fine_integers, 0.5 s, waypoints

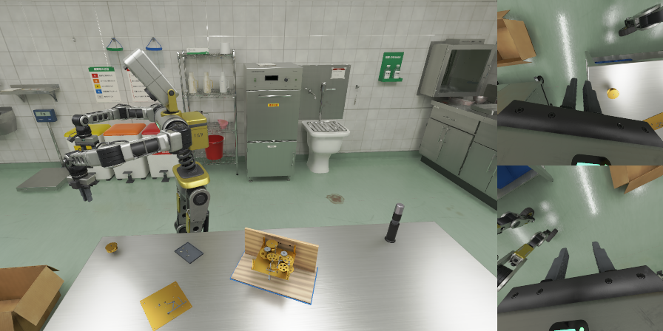R 464 -243 1047, -1 0 -100, 84 -54 0, 45. L 491 81 965, 0 1 -100, -75 66 1, 13. Base. Camera 277 1352 1650, -40 -80 -44, -89 45 0
46408,-24322,104730,-27565,-15036,81,4542,49051,8060,96528,12933,-28622,-96,1310,0,0,0

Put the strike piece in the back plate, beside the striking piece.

46376,-24299,104726,-27516,-15080,88,4542,49035,8126,96516,12963,-28591,-125,1310,1,1,2896
